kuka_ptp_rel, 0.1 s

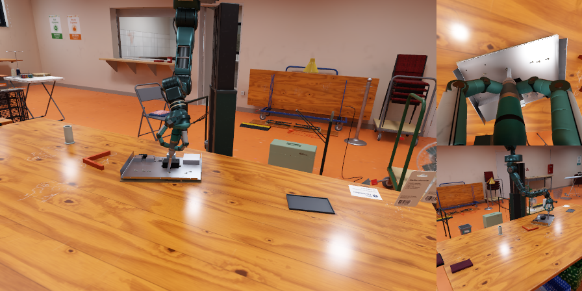R joints -78 24 80 20 -77 128, 170 475 118, 19 -2 -98, 60 -79 13, 24, tips 0 -21 136, 18 11 136, -16 9 136. Torso joints 747. Base. Camera 199 1485 494, -19 -92 -34, -98 19 5

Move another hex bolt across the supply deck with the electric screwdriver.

PTP_REL {A1 1.81, A2 0.24, A3 -0.54, A4 2.96, A5 -0.41, A6 -0.98}
GRIP(9.0)
